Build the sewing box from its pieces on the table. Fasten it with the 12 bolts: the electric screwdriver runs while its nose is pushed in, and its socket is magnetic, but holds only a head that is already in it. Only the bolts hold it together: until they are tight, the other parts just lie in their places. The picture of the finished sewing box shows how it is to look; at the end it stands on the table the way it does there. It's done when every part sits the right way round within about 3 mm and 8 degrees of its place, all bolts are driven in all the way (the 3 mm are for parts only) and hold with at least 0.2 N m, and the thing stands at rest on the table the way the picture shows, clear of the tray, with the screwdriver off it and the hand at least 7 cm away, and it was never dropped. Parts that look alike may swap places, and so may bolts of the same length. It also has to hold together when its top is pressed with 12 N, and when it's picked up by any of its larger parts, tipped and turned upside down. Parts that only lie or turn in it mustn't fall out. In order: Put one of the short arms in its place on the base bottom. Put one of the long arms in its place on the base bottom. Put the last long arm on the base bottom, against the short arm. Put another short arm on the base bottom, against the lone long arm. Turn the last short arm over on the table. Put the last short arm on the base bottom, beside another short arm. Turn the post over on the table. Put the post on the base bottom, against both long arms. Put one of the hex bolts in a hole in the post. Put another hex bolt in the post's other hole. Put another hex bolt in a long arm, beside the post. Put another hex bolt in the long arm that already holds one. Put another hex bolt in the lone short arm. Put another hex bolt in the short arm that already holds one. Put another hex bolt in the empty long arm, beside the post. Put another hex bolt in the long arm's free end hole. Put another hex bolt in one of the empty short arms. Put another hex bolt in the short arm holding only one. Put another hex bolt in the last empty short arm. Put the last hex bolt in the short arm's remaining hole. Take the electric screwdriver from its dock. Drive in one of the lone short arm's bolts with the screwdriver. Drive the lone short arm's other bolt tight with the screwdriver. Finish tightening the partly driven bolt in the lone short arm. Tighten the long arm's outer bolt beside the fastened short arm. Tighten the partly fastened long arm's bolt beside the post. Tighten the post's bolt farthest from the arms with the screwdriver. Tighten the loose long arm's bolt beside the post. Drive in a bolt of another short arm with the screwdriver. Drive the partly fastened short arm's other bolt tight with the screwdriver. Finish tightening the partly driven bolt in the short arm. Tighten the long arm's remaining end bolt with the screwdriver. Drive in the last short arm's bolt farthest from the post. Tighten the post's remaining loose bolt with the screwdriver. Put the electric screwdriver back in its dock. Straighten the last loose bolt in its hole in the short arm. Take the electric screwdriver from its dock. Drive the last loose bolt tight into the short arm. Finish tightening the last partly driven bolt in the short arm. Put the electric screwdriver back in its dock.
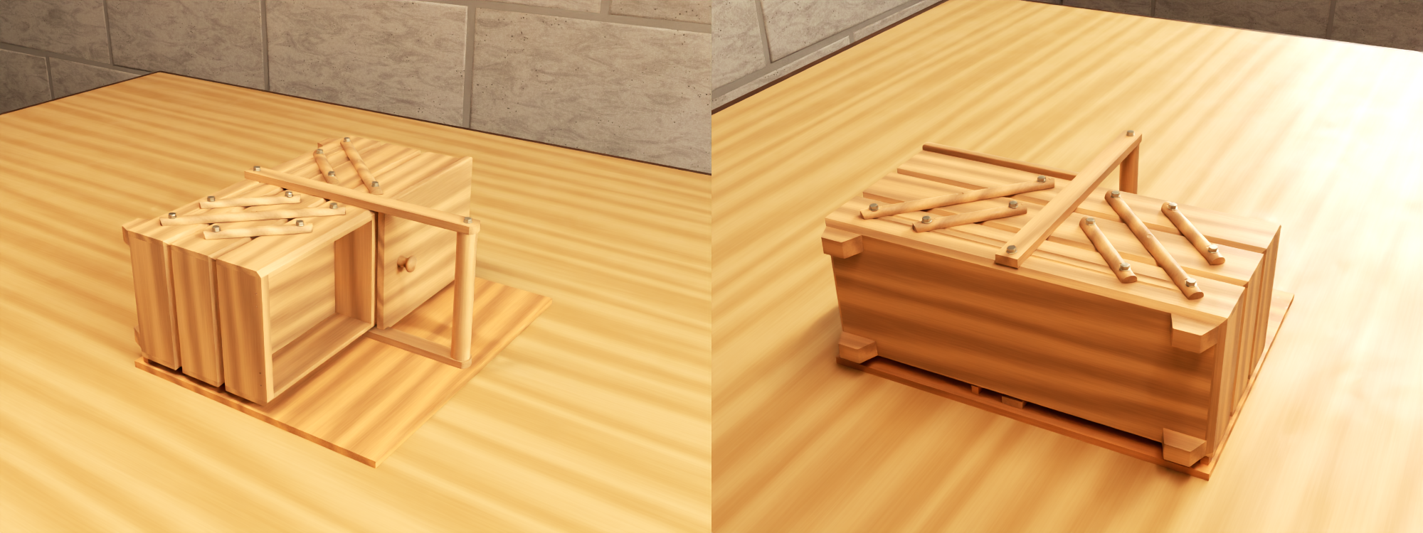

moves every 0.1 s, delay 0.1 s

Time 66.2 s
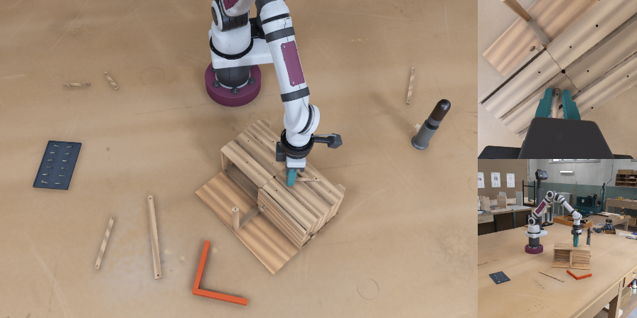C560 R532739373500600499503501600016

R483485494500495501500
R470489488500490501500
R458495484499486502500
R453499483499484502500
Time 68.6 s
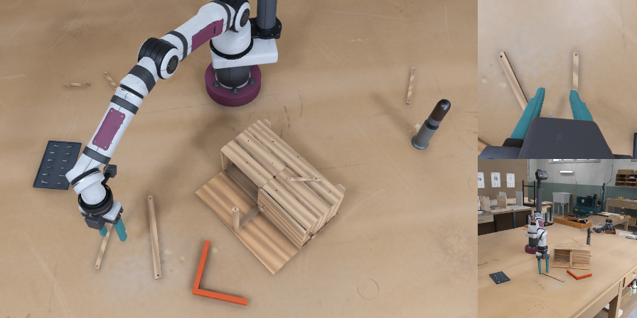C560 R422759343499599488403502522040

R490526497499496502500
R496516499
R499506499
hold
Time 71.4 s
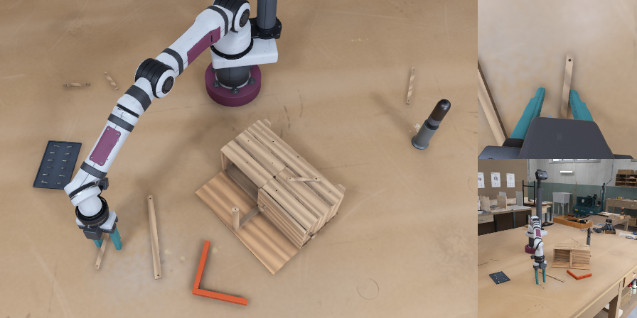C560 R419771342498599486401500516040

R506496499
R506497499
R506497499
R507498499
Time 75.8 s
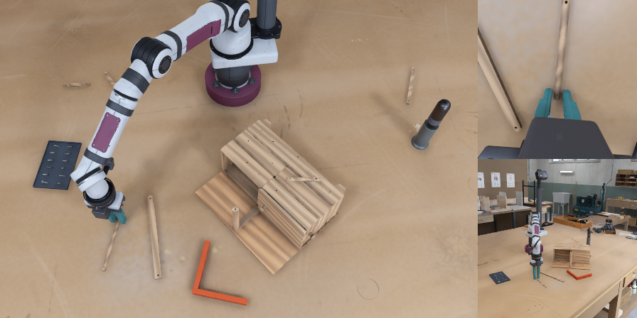C560 R422771360500600500401500516012

R500501500500500500496
hold
hold
hold
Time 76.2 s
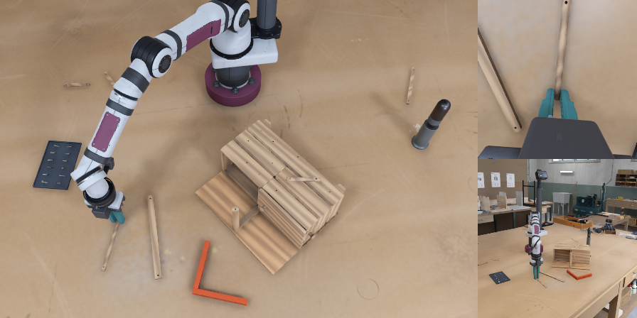C560 R422771360500600500401500516010

R501501500500500500497
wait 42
R500498500
R500492500
R502483501
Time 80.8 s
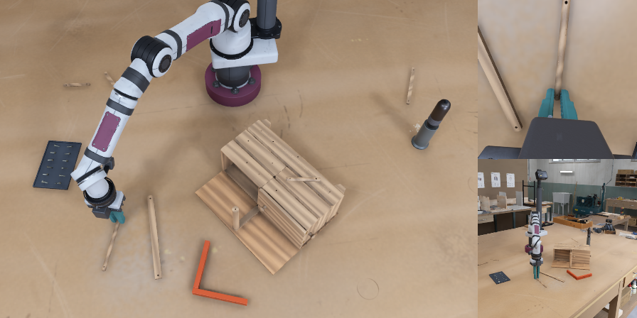C560 R422770360500600500401500516010

R508475503500499500500
R516469506
R526463509
R533461511501499500500
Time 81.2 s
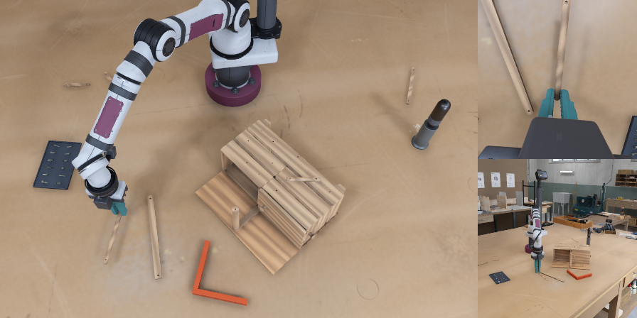C560 R427759362500600499401500515010

R535461512
R536463513501499499500
R539466516
R542472519501499499500
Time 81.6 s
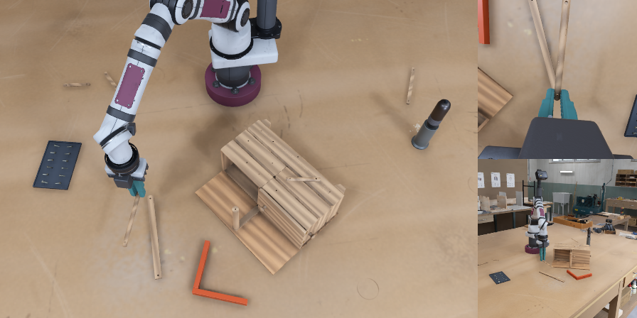C560 R442743367499600499401499513010

R544479520501498499500
R547485522
R549491523501499498500
R549495524
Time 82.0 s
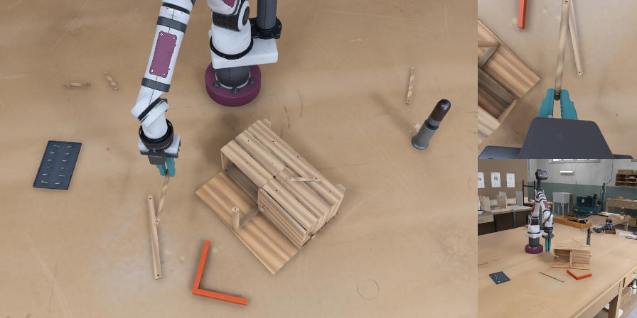C560 R464734378499600499401499511010

R548498525501499499500
R548499525501499499500
R549500525
R548500526501499498500
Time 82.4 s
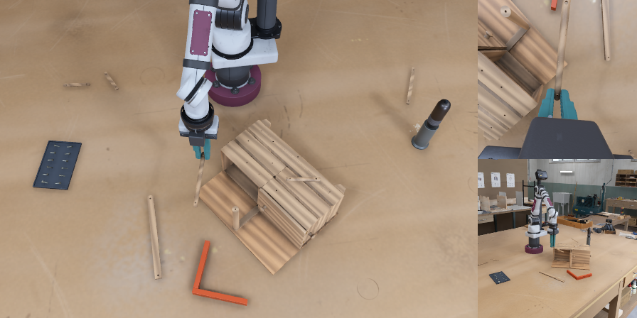C560 R482733387499600499401499510010

R547500527501498498500
R546500527
R545501529501499499500
R541503529
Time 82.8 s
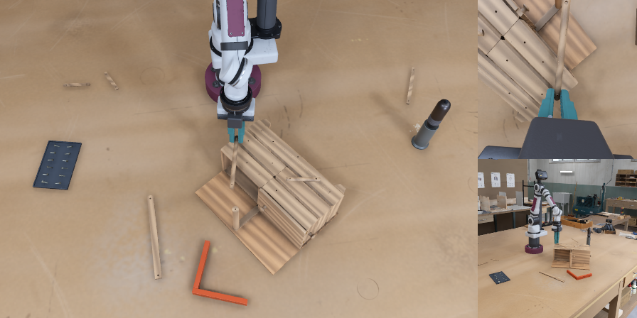C560 R502733399499600499400499509010

R535506524501499498500
R525510517
R514514509
R506514504
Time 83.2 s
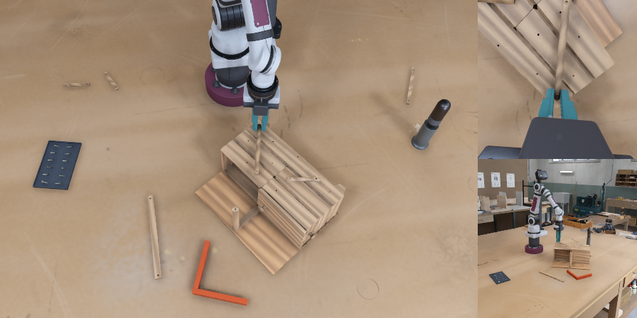C560 R515737408499600499400499507010

hold
hold
R500500500
hold
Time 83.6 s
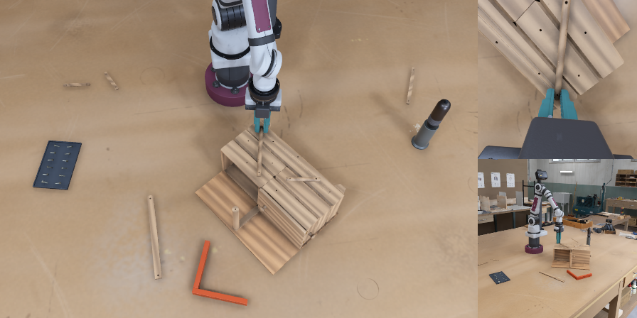C560 R515739408500600500400500508010

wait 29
R500501500
hold
R500502500
hold
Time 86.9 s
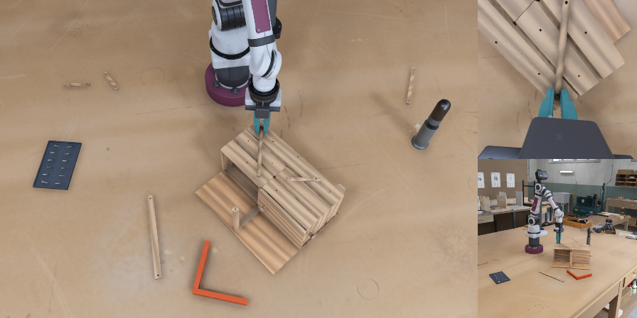C560 R515740408500600500400500507010

R500501500
R500501500
hold
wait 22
R500501500500500500506
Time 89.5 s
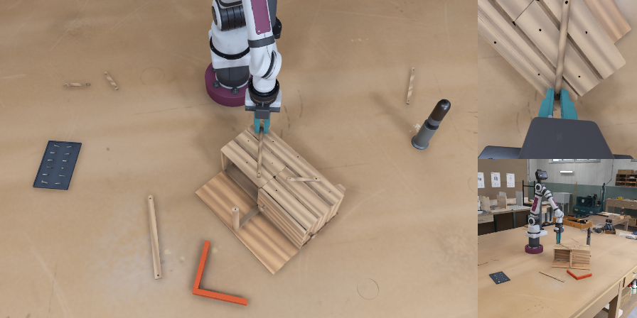C560 R515740408500600500400500507010

R500500500
hold
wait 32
R500499500
R500495500
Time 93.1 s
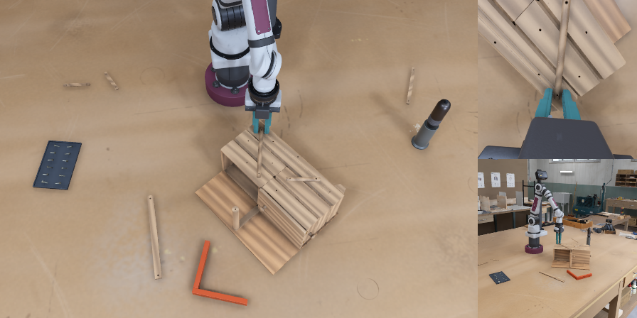C560 R515740408500600500400500508016

R500490500500500500524
R508487501
R519486502
R533490503500501500500
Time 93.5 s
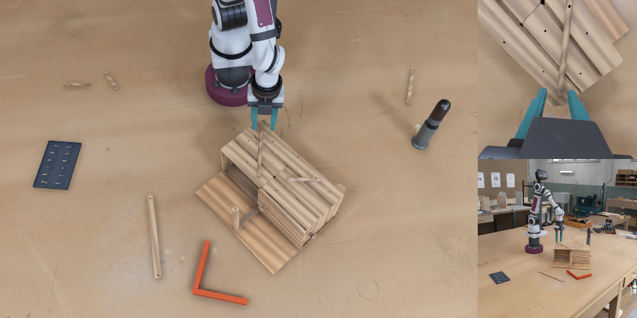C560 R519735409500600499400500507040

R545496504500502499500
R552500507500503499500
R553501511500503499500
R552500514500502498500
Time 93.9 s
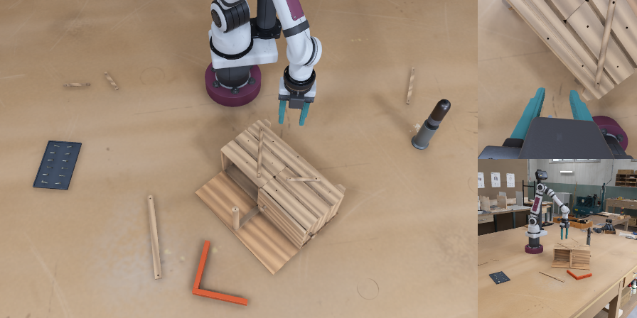C560 R537734411498600499401498511040

R551500516501502498500
R550500518501503498500
R550500521501503498500
R550500522501502498500
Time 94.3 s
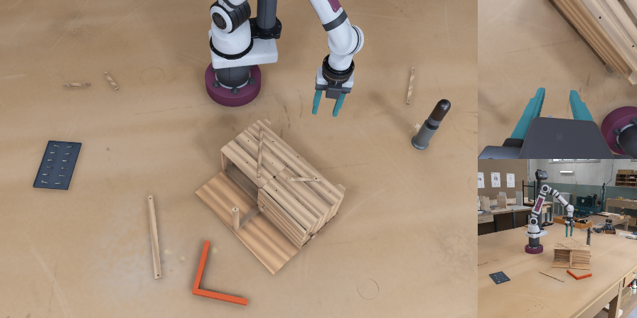C560 R561734420498600499401498515040

R549500522501502498500
R548500523501503498500
R548500524500503498500
R548502525500502498500
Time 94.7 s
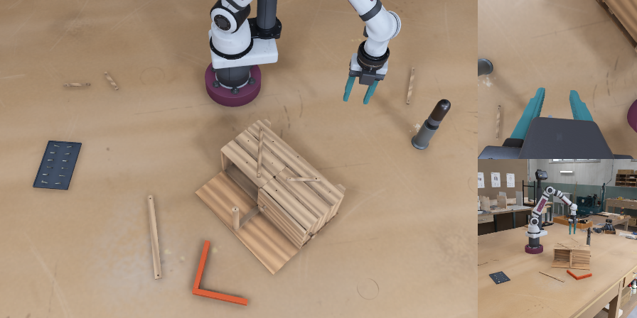C560 R582733430498600499402498519040

R548505526501502498500
R546509527501503498500
R544513529501503498500
R542517530501502498500
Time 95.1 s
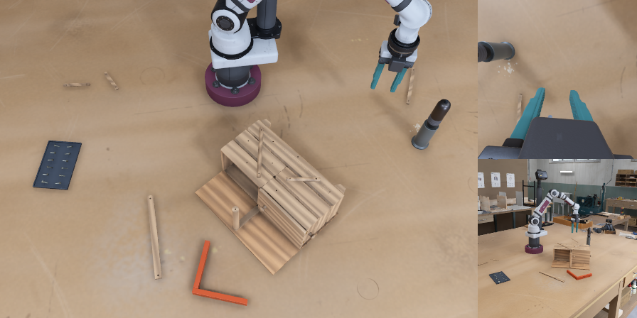C560 R599736440498600499403499522040

R539521530501502498500
R536526531501503498500
R533530532500503498500
R531532532500502498500
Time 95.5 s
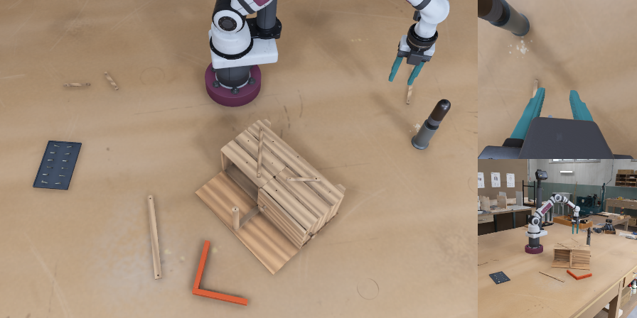C560 R616747455499600499404499527040

R530532531501502498500
R527532528501502498500
R524532526501502499500
R517529518
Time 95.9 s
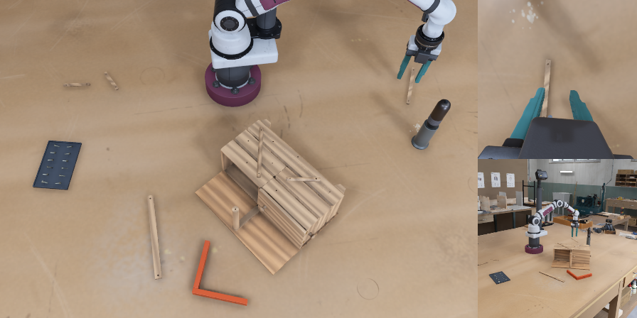C560 R628761467498600499404499529040

R509526509
R503517503
R501507501
hold
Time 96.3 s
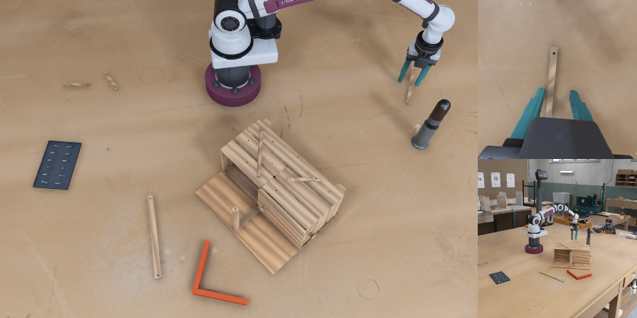C560 R630768469499600500405499530040

R500500500500501499500
hold
hold
hold
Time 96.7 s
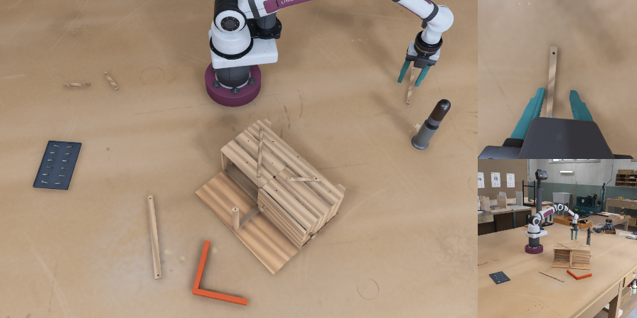C560 R630768469500600500405500531040

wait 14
R500502500
R500505500500499500500
R500507500
R500507500
R499504501
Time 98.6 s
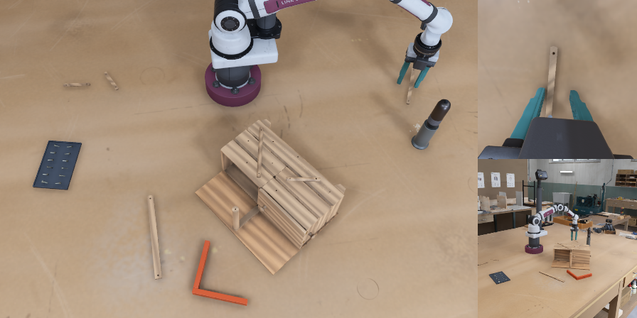C560 R630770469500600500405500530040

R497502501
R496500502
R494498502
R494497502
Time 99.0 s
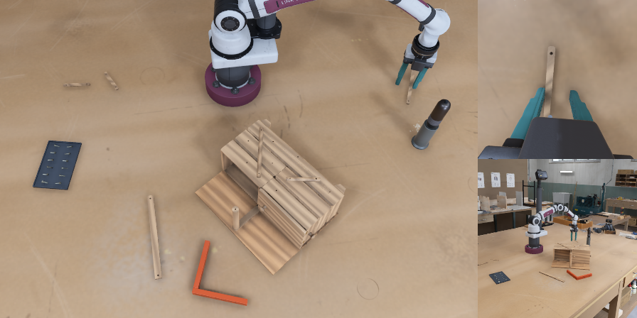C560 R628771470500600500405500530040

R494497502
R494497502
R494498502
R494498502
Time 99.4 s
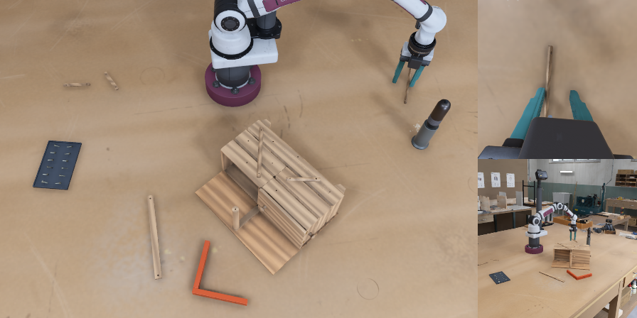C560 R626770471500600500405500530040

R494498502
R494497502
R496495501
R498495497500500500495
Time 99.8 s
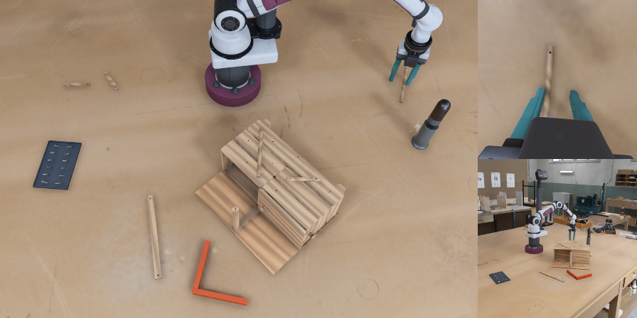C560 R623769471500600500405500530040

R499498486
R500500475500500501495
R500501467500500501495
R500501467
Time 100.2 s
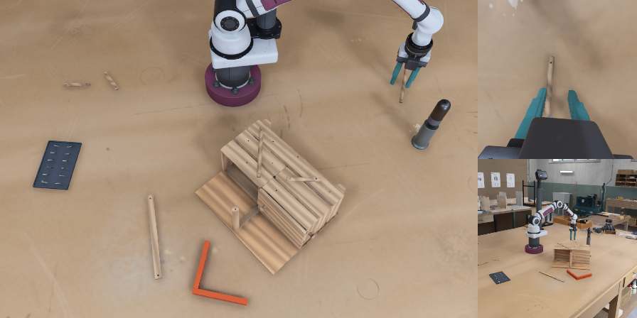C560 R623768466500600500404500530034

R500501476500500500496
R501501486
R500500494
hold
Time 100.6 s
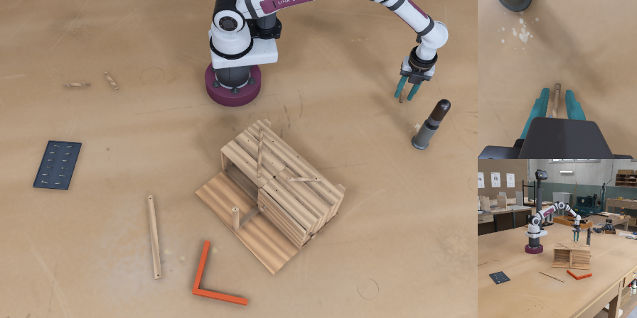C560 R623768455500600501405499530026

R500500500
hold
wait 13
R500500500500500500495
R500503500
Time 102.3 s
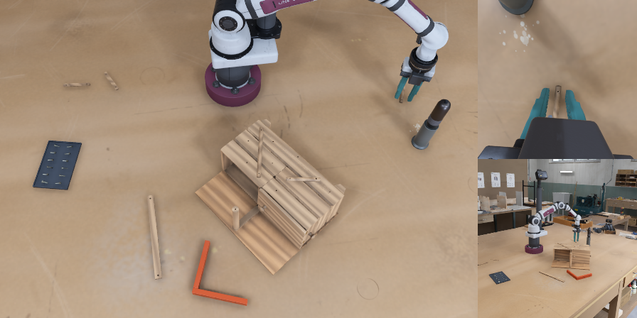C560 R623768455500600500405500530026

R499507501499501499500
R499508501499501499495
R499506500
R500504500
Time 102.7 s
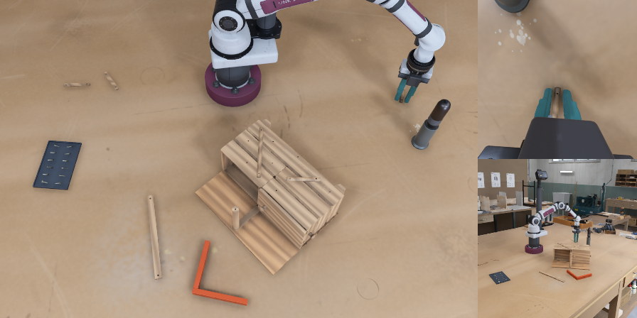C560 R623771455500600499405501530017

hold
R500501500500500500495
hold
R500501500500500500496
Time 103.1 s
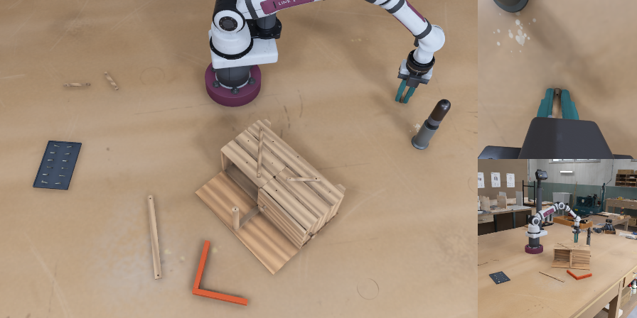C560 R623771455500600499405500530012

hold
R500501500500500500497
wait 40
R500496500
R500489500
R497480495500502500500
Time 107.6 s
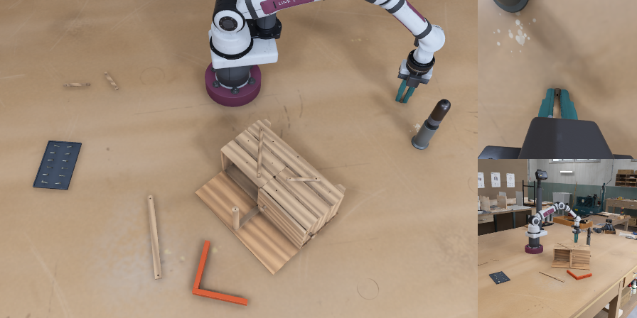C560 R623770455500600499405500530010

R493472488500505500500
R486467479500509500500
R481464470500512501500
R478463466500514501500
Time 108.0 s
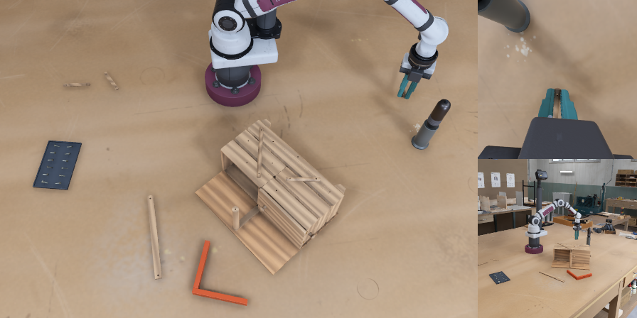C560 R620759450501600500407501537010

R476463465500514501500
R473466465500514501500
R471470464500515501500
R469475463500515501500
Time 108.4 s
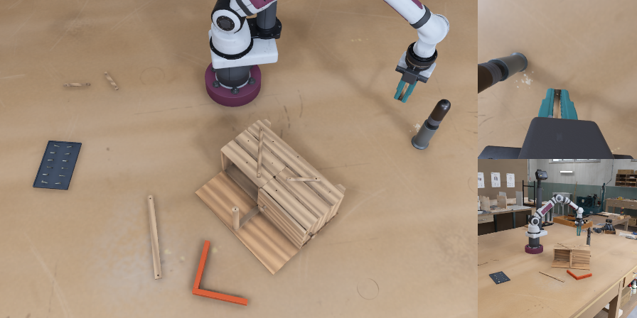C560 R608742433501600500418501558010

R466479462499515502500
R463485462499515502500
R461490462499515501500
R459495462500514501500
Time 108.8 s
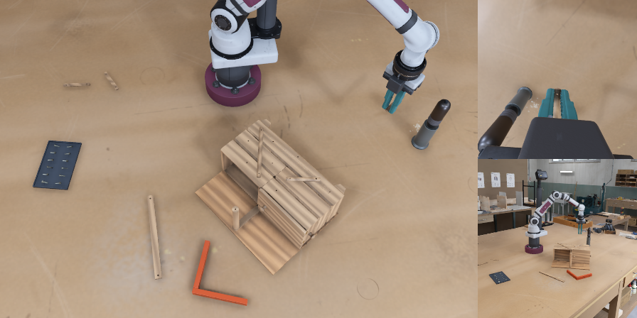C560 R593734417501600500433501575010

R458498462500514501500
R457500463499514501500
R457501464499514502500
R457501464499514502500
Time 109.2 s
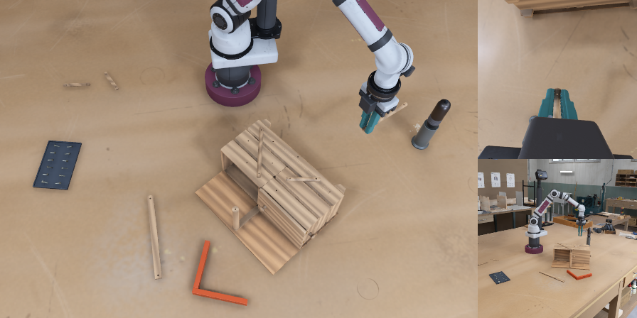C560 R576733401501600500450501587010

R457500464499514501500
R456500465500514501500
R455500467500514501500
R454500469499514501500
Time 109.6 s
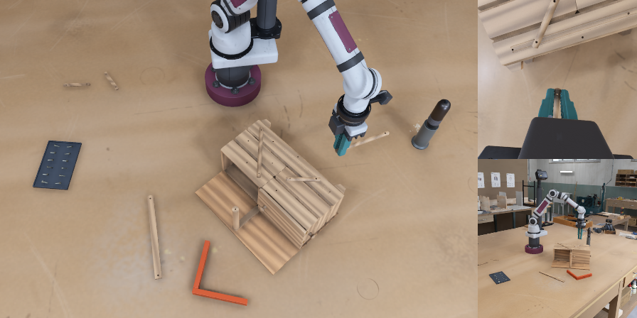C560 R557733386501600501469500595010

R452500470499514502500
R450500472499515502500
R451500474499514501500
R456503477499512501500
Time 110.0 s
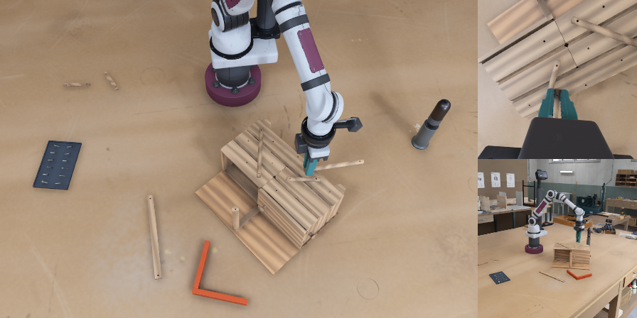C560 R539733375500600500488500599010

R464507481499510501500
R476512488499507501500
R489516494
R496512498500501501500
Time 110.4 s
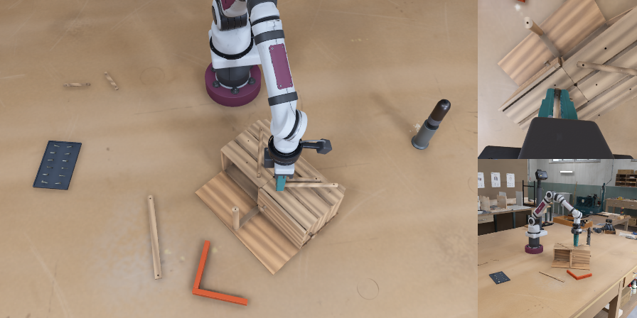C560 R524737366500600500503500600010

R499505499
hold
hold
hold
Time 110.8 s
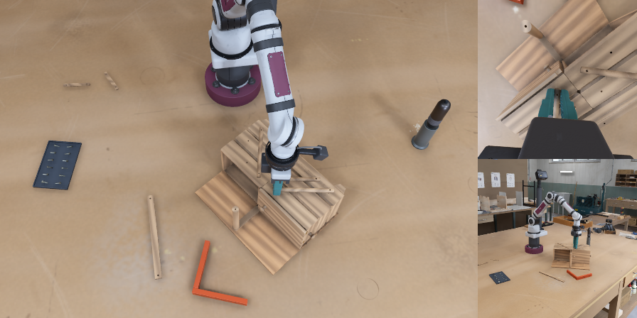C560 R523739366499600500504500600010

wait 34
R500500499
hold
hold
hold
hold
hold
hold
hold
hold
hold
hold
R500501500
R500502500
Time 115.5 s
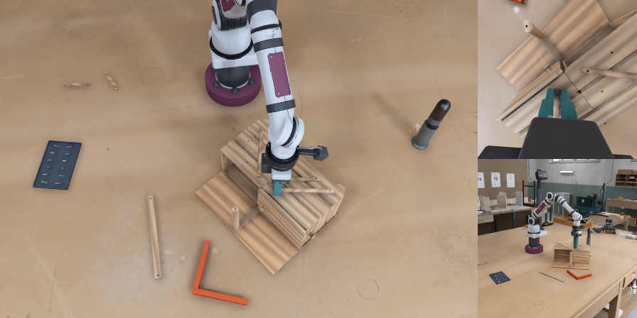C560 R523739366499600500504500600010

R500502500
R500502500
hold
R500502500
